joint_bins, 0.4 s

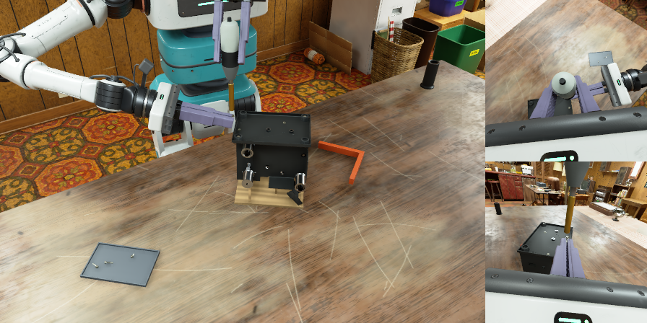R joints 44 70 -60 122 -49 21 -63, 450 -85 242, 37 90 -24, 92 -39 -2, 2. L joints 112 11 -76 100 83 -87 63, 462 -81 399, 51 -27 -82, -47 -88 0, 37. Torso joints 351. Base. Camera 1245 -359 798, -73 28 -63, 37 93 -1

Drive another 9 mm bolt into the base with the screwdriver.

129 128 128 128 128 128 129 0 124 129 126 131 124 130 129 53 128 128 128 128
